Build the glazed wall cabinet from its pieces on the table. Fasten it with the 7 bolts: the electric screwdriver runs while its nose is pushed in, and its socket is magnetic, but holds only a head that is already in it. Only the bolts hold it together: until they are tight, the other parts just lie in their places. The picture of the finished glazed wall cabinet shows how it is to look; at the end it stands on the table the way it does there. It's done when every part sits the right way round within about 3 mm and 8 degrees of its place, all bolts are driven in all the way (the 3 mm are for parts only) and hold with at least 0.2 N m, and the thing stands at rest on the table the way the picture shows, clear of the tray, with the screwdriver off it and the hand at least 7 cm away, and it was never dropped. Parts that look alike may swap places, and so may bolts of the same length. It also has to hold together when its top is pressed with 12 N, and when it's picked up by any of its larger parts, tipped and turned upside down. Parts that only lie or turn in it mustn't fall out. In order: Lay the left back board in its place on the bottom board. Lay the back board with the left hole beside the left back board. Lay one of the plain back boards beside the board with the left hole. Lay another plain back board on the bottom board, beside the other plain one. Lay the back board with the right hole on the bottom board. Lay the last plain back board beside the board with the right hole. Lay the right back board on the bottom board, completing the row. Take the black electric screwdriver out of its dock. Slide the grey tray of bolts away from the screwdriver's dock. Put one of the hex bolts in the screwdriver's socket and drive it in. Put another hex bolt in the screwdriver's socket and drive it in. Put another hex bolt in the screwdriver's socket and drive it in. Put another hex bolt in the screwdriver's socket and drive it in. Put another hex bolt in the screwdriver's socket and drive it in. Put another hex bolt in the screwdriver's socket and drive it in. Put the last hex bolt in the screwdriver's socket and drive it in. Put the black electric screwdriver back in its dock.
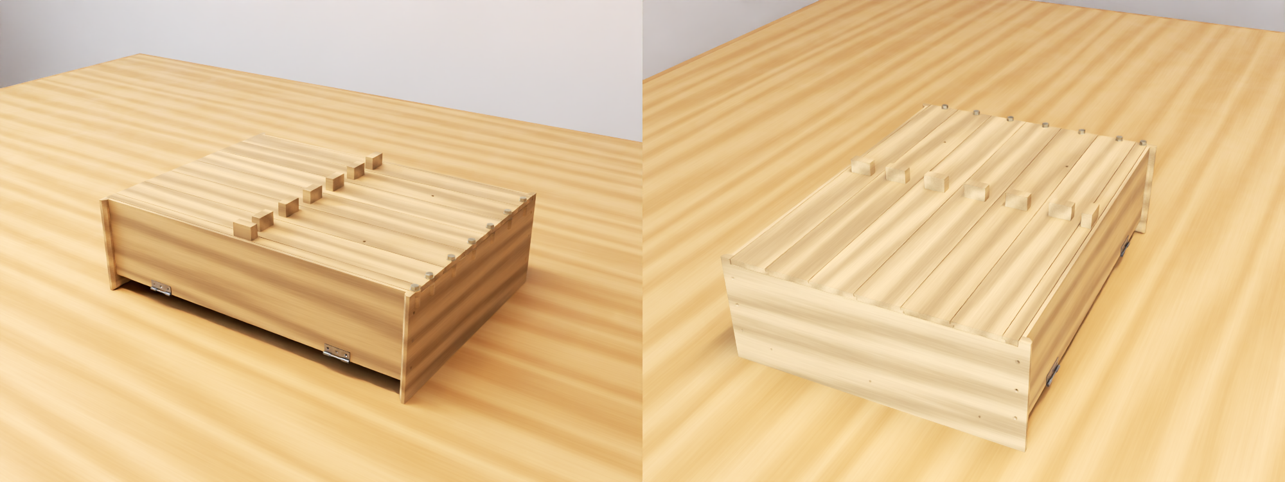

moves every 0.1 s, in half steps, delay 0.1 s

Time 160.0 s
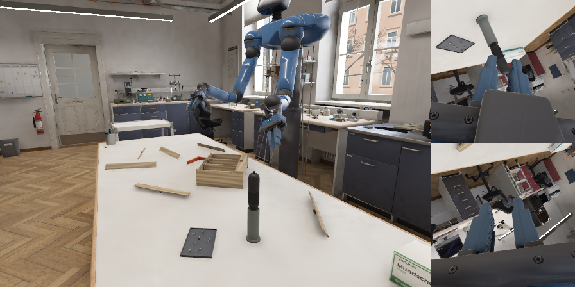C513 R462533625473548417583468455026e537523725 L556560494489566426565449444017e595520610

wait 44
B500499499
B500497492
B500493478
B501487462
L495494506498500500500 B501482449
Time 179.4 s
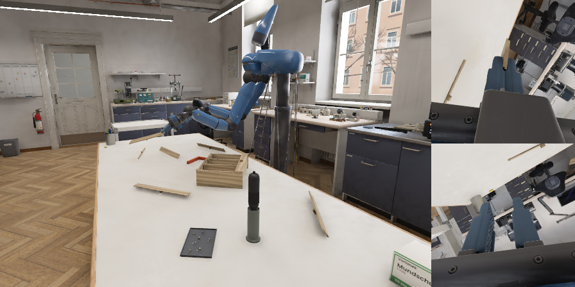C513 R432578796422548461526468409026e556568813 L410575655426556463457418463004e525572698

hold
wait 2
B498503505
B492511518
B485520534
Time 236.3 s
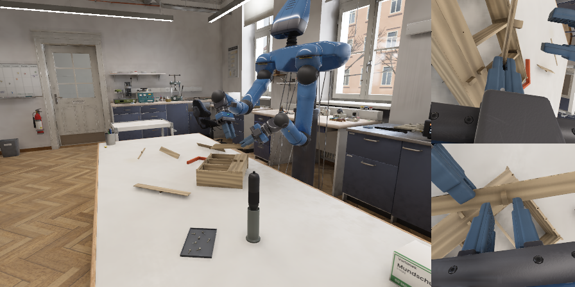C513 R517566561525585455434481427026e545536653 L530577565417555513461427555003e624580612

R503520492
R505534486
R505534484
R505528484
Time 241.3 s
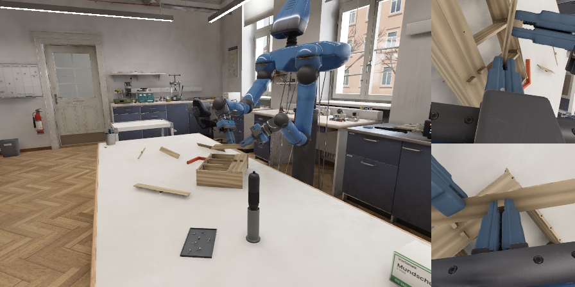C513 R518575557525585455434481427007e546534651 L530577565417555513460427555003e624580612

hold
hold
L510494499
L524486496
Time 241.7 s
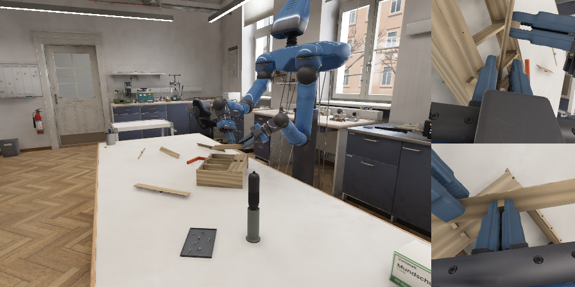C513 R519576557525585455434481427007e546534651 L530576565417554513461426555019e624580612

L537478491
L542474486500500500503
R499498508505496507500 L525480468502500498500
R496498520513490513500 L499490446504498496505
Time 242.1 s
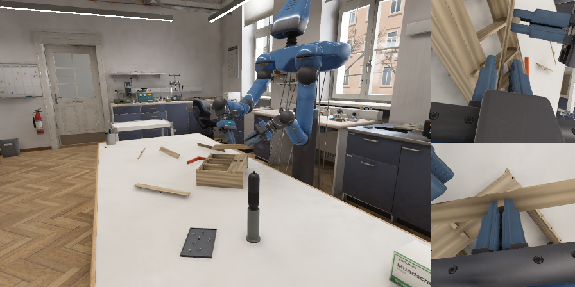C513 R518576557525586455435481427007e546534651 L538572562417554513461426555019e624580610

R493504533522482522500 L483498430504496496500
R490512545529476533500 L477502425504496498500
R487522553535472537500 L478502440502496498500
R485532557536470540500 L484502458502498498500
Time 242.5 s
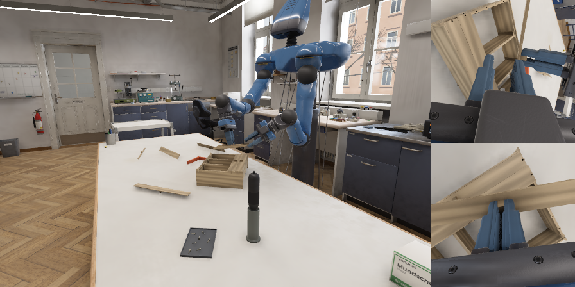C513 R517577565512596474450483415007e550534649 L534571547418555513458425552024e617577599

R487542557536470540500 L492500477
R487552555536472540500 L499498492500498500504
R490554541529478531500
R494552526518486520500
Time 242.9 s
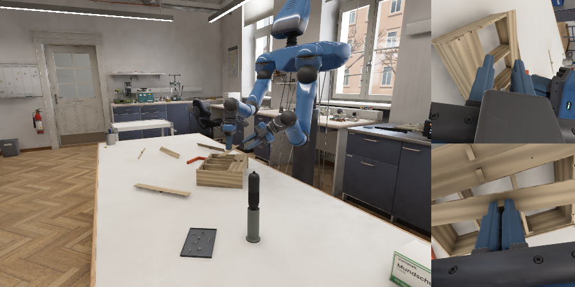C513 R514587577487599500473496404007e556539649 L532572543418556513457425550024e616577596

R497544514509492511500 L500500500
R499536506504496504500
R500524500
hold
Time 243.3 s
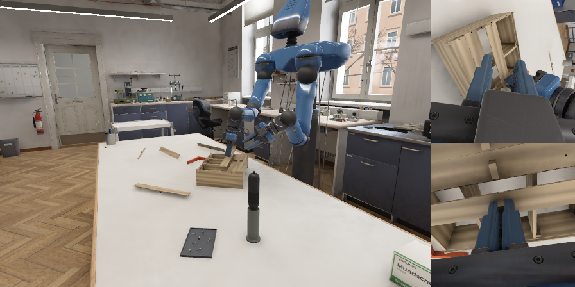C513 R513596579480598505478501402007e557540649 L532572543418556513457425550028e616577596

R500500500
L500500502500500500503
hold
hold
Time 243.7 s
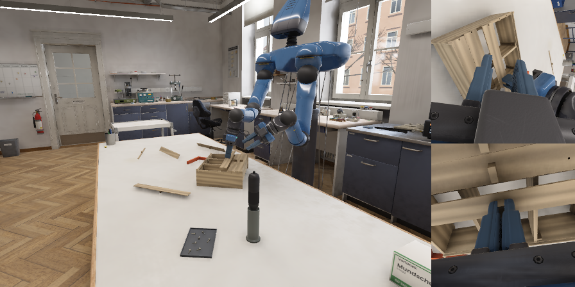C513 R513597579480598505478501402007e557540649 L532572543418556513457425550028e616577596

hold
L502498500500500500503
L502498500500500500494
hold
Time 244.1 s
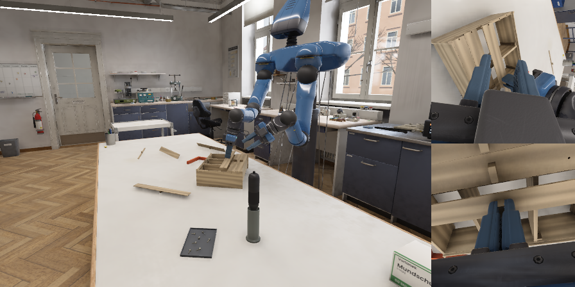C513 R513597579480598505478501402007e557540649 L532572543418556513457425550027e616577596

hold
hold
hold
L500500500
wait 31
R500508502
R500518504
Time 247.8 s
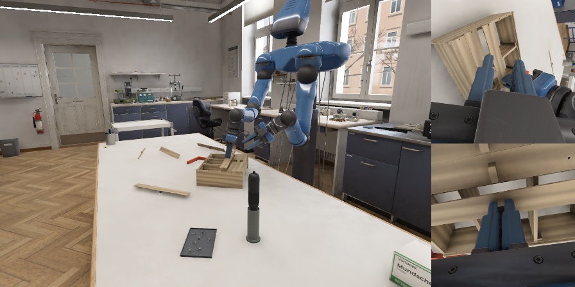C513 R513597579480598505478501402007e557540649 L532572543418556513457425550025e616577596

R499520506500500502500
R498516504
R500512502
R500508500
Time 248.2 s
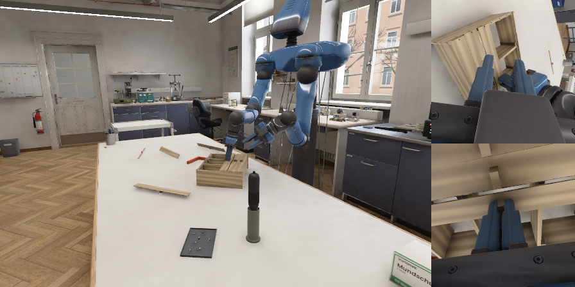C513 R513601580479598505478500402007e558542650 L532572543418556513457425550025e616577596

R500506500
hold
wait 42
R502502500
R504500500
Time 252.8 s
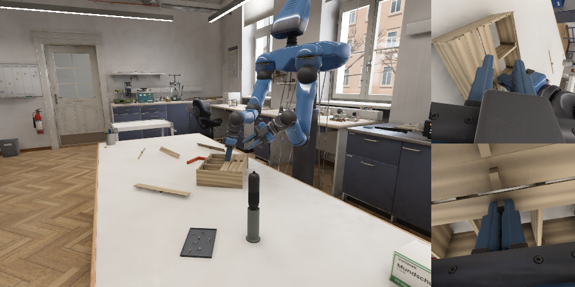C513 R513601580479598505478500402007e558542650 L532572543418556513457425550025e616577596

R506500501
R506500501
hold
R502500500500500498514
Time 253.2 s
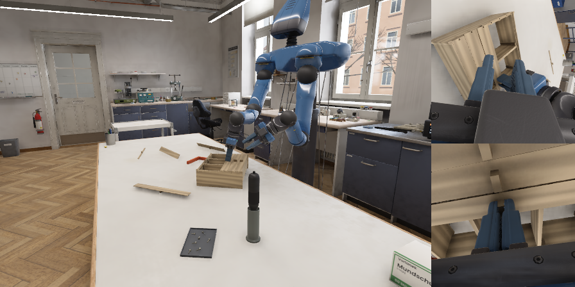C513 R514601580479598505478500402007e558542650 L532572543418556513457425550025e616577596

R500500500500500498513
hold
hold
hold
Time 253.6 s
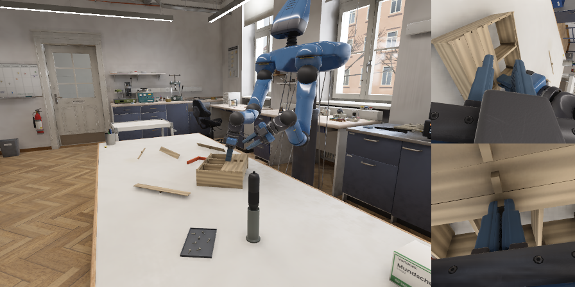C513 R514601580480598505478500402016e558542650 L532572543418556513457425550025e616577596

hold
R500498500
R500482502
R498462504
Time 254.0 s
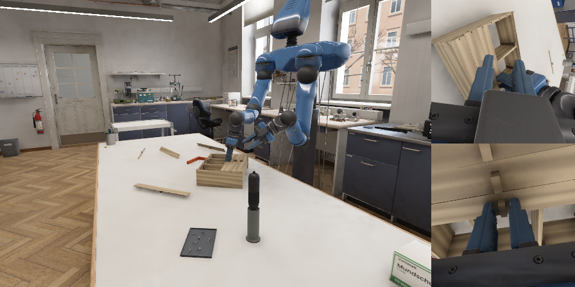C513 R514600580480598505478501402020e558542650 L532572543418556513457425550025e616577596

R493450507500502502500
R488448517500504502500
R470462537498508504500
R450480560495512506500
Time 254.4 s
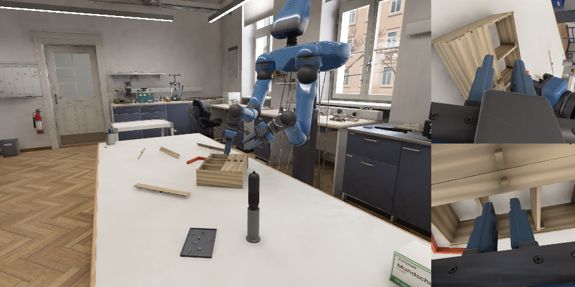C513 R510590584478598504475499403020e557545653 L532572543418556513457425550025e616577596

R441494575495514506500
R440498579495514508500
R438500577495514508500
R437502574493514507500
